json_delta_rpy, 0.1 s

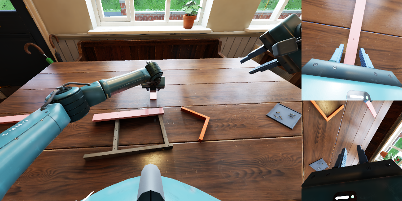R 450 -297 277, 63 12 -76, 56 61 56, 32. L 659 -14 33, 57 -2 -82, -3 -100 0, 48. Base. Head 0 42. Camera 113 0 436, 74 0 -67, 0 -100 0

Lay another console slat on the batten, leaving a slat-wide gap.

{"left": {"position": {"x": 0.3, "y": 0.1, "z": -3.9}}}
